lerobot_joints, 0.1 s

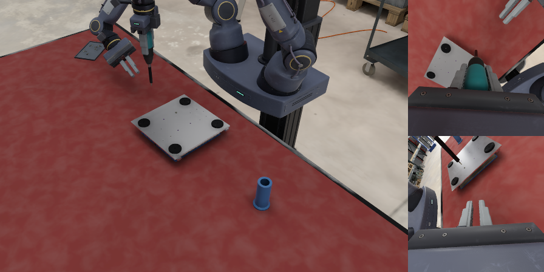R joints 18 43 -11 87 43 80 76, 474 -208 89, -6 88 -47, 83 -22 -51, 12. L joints -37 46 5 61 -19 87 -12, 482 -71 254, 0 0 -100, -82 -57 0, 35. Torso joints 430. Base. Camera 1029 912 872, -46 -58 -67, -79 62 0
{"right_j1.pos": 17.7, "right_j2.pos": 43.5, "right_j3.pos": -11.2, "right_j4.pos": 87.4, "right_j5.pos": 42.7, "right_j6.pos": 80.2, "right_j7.pos": 75.5, "right_grip.pos": 11, "left_j1.pos": -37.0, "left_j2.pos": 45.7, "left_j3.pos": 4.7, "left_j4.pos": 60.5, "left_j5.pos": -18.5, "left_j6.pos": 87.3, "left_j7.pos": -11.8, "left_grip.pos": 32, "t1.pos": 429.8, "forward.pos": 0.0, "left.pos": 0.0, "turn_left.pos": 0.0}

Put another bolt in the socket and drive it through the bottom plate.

{"right_j1.pos": 16.9, "right_j2.pos": 42.2, "right_j3.pos": -14.9, "right_j4.pos": 86.2, "right_j5.pos": 40.5, "right_j6.pos": 80.9, "right_j7.pos": 83.8, "right_grip.pos": 11, "left_j1.pos": -35.7, "left_j2.pos": 44.0, "left_j3.pos": 4.6, "left_j4.pos": 62.5, "left_j5.pos": -18.7, "left_j6.pos": 86.8, "left_j7.pos": -13.1, "left_grip.pos": 1, "t1.pos": 429.9, "forward.pos": 0.0, "left.pos": -0.1, "turn_left.pos": 0.0}
